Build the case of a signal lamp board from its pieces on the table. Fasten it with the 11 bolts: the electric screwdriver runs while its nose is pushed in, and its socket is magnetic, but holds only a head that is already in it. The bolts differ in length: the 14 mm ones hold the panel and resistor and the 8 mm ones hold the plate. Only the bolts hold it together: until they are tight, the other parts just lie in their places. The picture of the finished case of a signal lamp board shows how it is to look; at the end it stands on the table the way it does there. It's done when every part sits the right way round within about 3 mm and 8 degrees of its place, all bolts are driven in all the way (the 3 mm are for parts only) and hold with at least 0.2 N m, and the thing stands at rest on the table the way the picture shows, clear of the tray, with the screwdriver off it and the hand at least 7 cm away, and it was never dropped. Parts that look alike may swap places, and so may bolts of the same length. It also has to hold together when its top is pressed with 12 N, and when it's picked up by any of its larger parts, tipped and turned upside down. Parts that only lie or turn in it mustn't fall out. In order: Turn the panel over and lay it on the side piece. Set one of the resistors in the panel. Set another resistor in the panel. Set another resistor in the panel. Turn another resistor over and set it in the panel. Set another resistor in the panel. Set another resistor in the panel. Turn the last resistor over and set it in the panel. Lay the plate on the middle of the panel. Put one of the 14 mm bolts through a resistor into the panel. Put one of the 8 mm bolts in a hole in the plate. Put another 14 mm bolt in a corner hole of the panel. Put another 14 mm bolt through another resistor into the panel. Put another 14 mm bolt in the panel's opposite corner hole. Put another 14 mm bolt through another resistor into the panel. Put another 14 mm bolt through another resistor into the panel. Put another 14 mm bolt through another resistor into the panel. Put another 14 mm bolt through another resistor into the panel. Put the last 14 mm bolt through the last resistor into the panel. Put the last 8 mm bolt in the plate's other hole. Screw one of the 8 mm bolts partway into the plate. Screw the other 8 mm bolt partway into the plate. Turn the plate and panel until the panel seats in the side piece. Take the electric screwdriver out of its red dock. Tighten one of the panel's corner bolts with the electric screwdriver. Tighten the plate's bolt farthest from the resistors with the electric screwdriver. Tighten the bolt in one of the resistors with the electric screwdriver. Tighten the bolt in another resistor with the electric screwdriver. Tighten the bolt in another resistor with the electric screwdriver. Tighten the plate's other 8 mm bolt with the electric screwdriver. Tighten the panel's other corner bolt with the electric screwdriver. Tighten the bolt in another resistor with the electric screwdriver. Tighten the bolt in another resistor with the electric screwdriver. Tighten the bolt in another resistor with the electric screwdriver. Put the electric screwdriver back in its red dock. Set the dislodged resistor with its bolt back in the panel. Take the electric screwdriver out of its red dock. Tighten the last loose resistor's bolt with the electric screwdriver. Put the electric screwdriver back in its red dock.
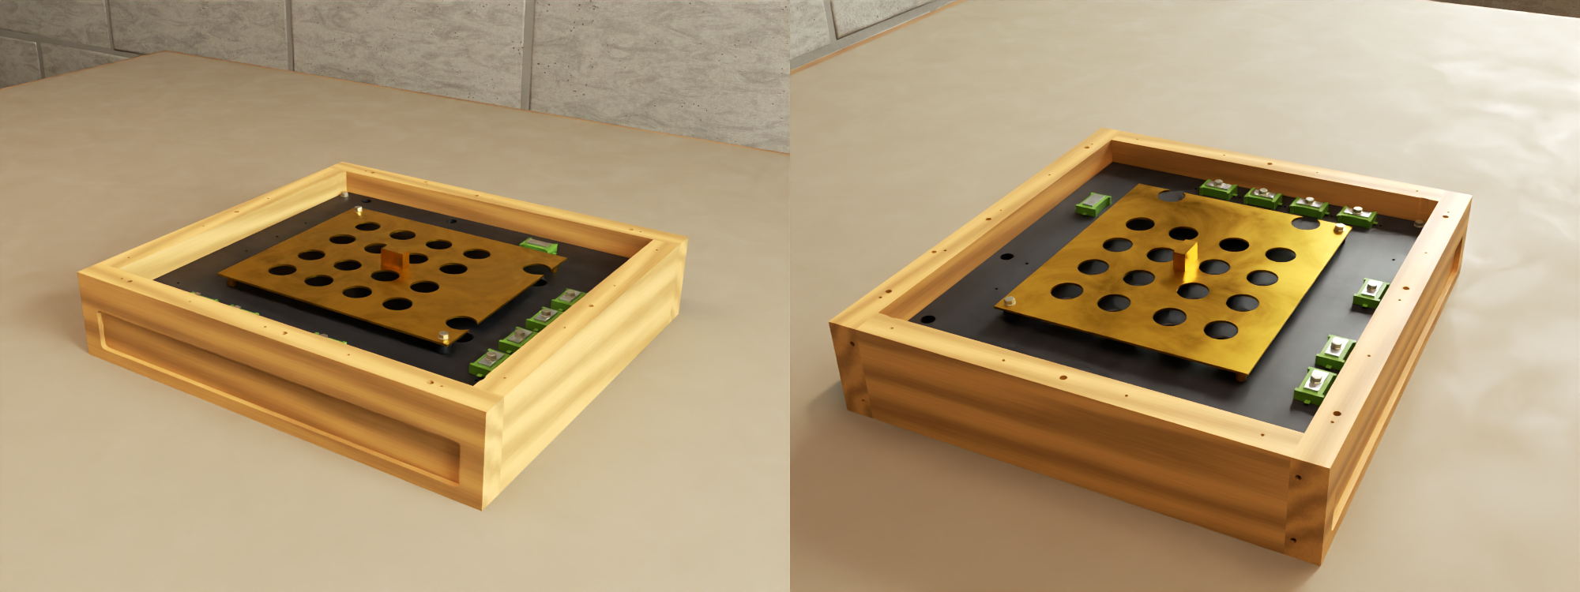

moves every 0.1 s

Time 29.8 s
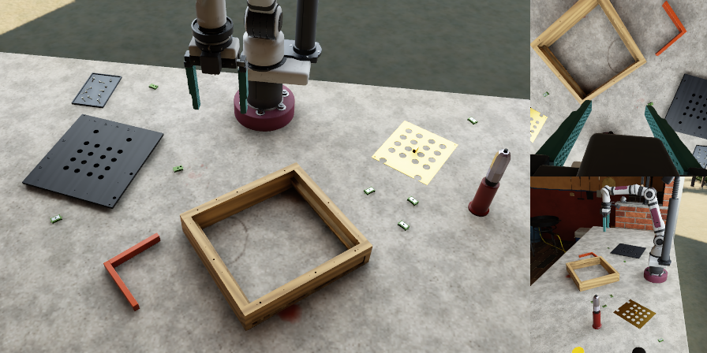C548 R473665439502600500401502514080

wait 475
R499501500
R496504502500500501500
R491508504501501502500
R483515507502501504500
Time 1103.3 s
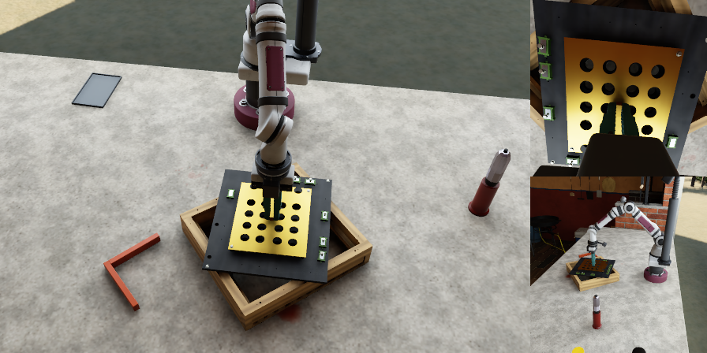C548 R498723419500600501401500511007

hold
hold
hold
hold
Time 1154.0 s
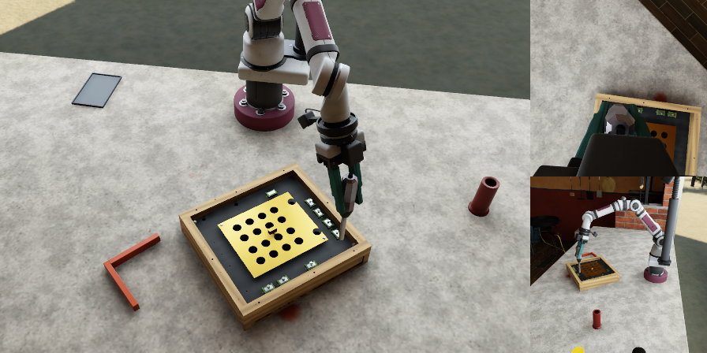C548 R531692401521594473418502443029

R449501501
R451502503
R451502504501500501500
R449501506
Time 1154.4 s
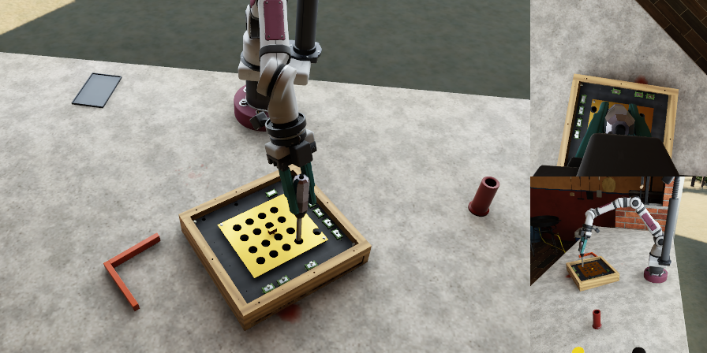C548 R510692401521594473419502442029

R450502508
R452502510
R454501513500499501500
R455500515
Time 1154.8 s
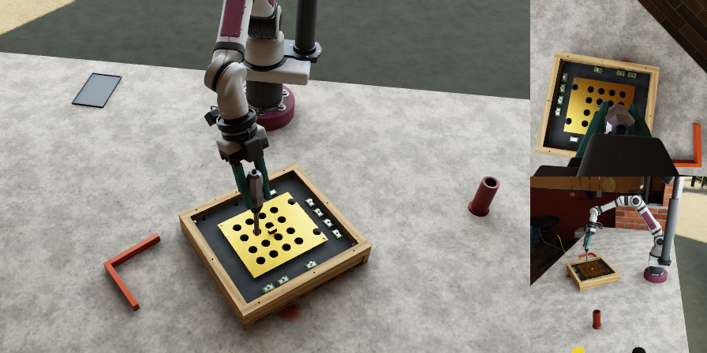C548 R492693404521594473419502442029

R457501517
R457501518
R457500520
R459500520501499501500
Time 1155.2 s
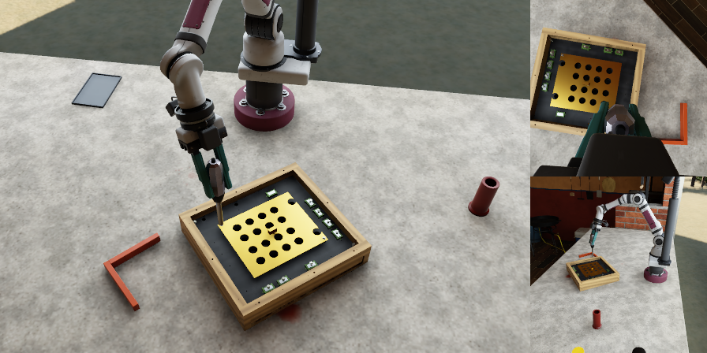C548 R470693412521594473419501441029

R465502519
R472502516
R481501512
R489500507
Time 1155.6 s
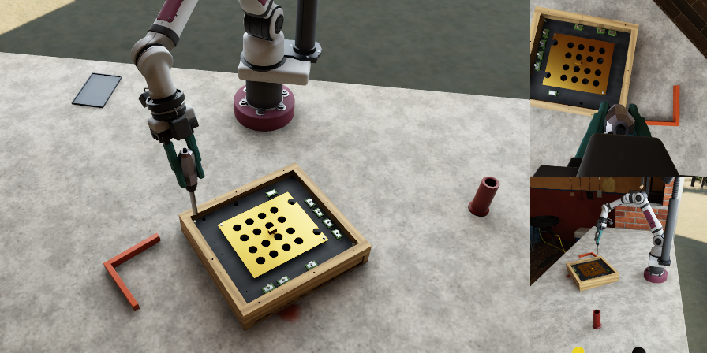C548 R458694419521594473420501440029

hold
hold
hold
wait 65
R499500500
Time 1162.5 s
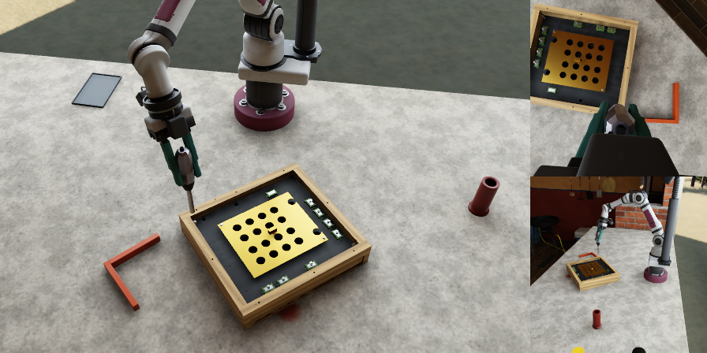C548 R457694420521594474420501440029

R499505502
R500511504
R500513505
R499513504
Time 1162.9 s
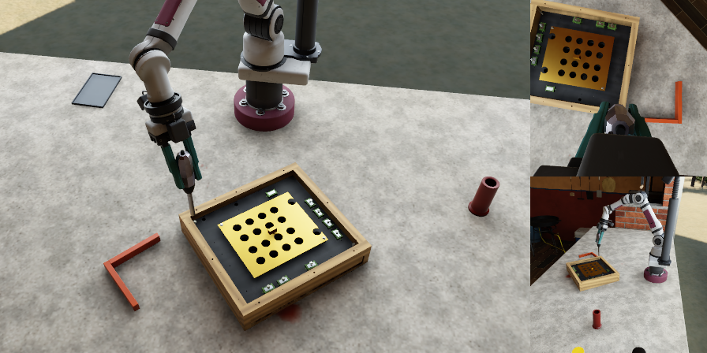C548 R457698421521594473420501440029

R500511502
R501508501
R500505500
R499504499
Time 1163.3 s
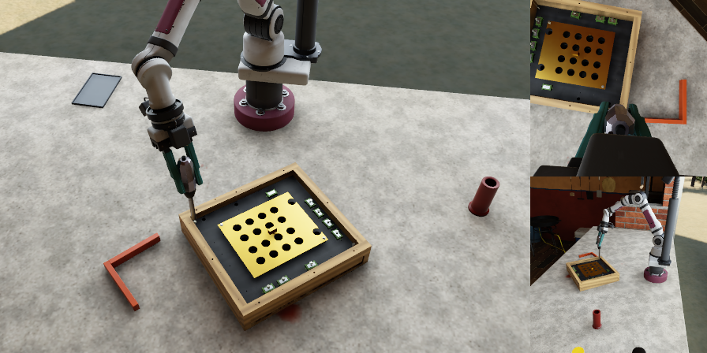C548 R457702422521594474420501440029

R499503499
R500502500
R500502500
R500502500
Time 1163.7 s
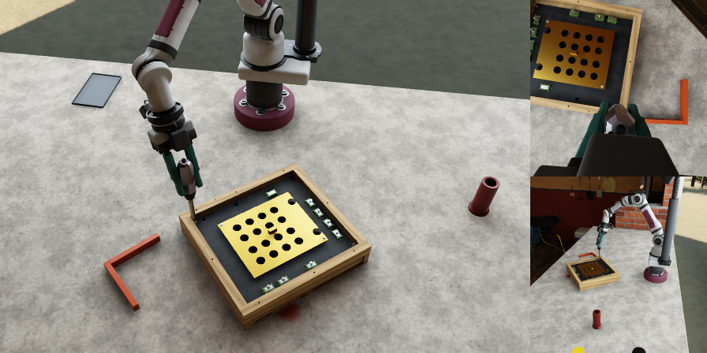C548 R457704421521594474420501441029

R500502500
R500503500
R500504500
R500504501
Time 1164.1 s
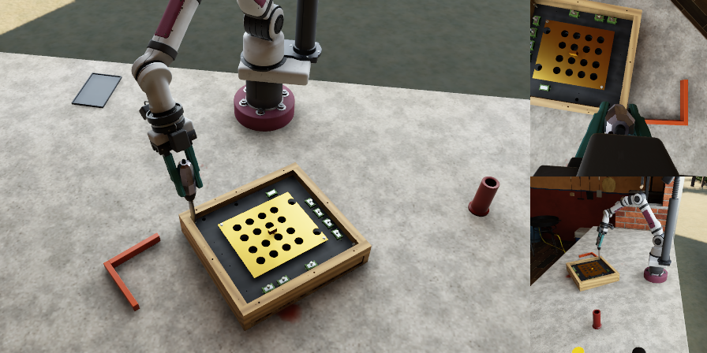C548 R457704421521594473420501441029

R500504501
hold
hold
hold
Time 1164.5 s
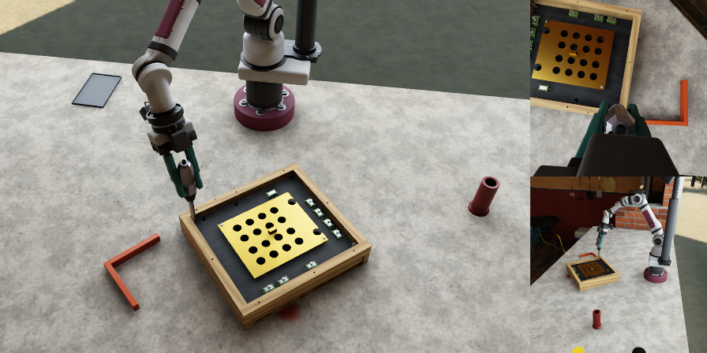C548 R457705421521594473420501441029

R500501501
R500499500
R500499500
hold
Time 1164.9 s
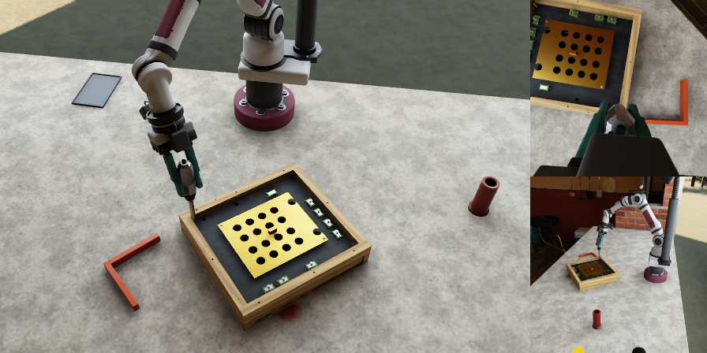C548 R457704421521594473420501441029

hold
hold
hold
hold
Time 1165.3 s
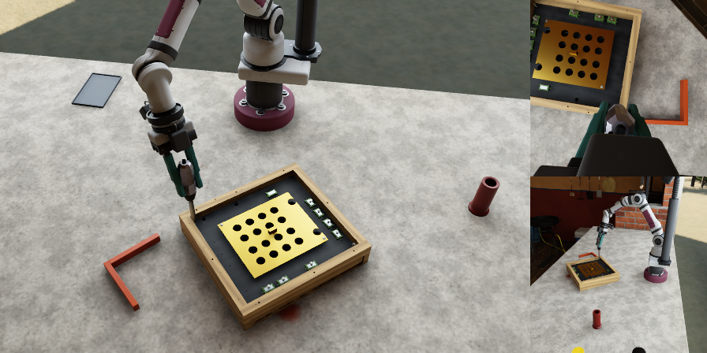C548 R457704421521594473420501441029

R500501500
R499502500
R499504501
R499505501
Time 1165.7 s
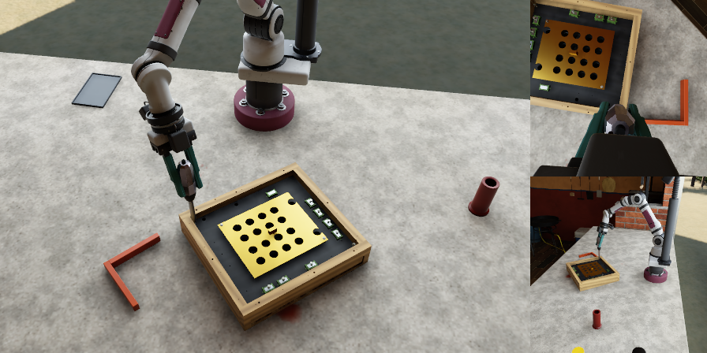C548 R457705421521594473420501441029

R500505501
R500504500
hold
hold
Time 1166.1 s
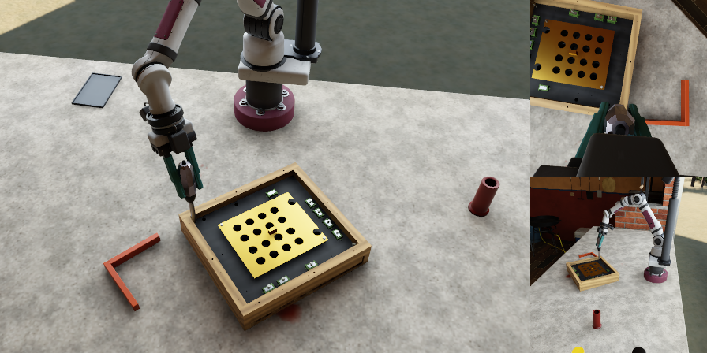C548 R457705421521594473420501441029

R499504501
hold
hold
hold
